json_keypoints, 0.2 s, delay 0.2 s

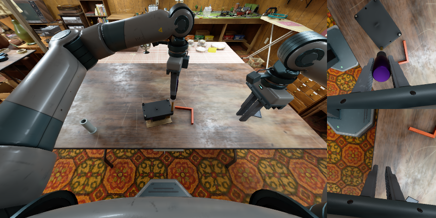R 403 -333 1009, -1 1 -100, 100 -1 -1, 19. L 534 -52 1043, 1 0 -100, 96 -26 1, 34. Base. Head 0 50. Camera 132 -3 1380, 64 0 -77, 0 -100 0
{"right": {"points": [404.3, -333.8, 1128.9, 383.9, -332.9, 1009.0, 422.9, -333.1, 1008.7]}, "left": {"points": [532.1, -51.6, 1162.8, 559.8, -59.1, 1043.2, 507.4, -44.7, 1042.5]}, "base": [0.0, 0.0, 0.000], "head": [-0.001, 0.871]}

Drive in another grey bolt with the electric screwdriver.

{"right": {"points": [404.6, -333.8, 1128.6, 384.2, -332.9, 1008.7, 423.2, -333.1, 1008.4]}, "left": {"points": [533.8, -51.1, 1158.5, 544.3, -53.7, 1038.5, 523.6, -48.1, 1038.4]}, "head": [-0.001, 0.873]}
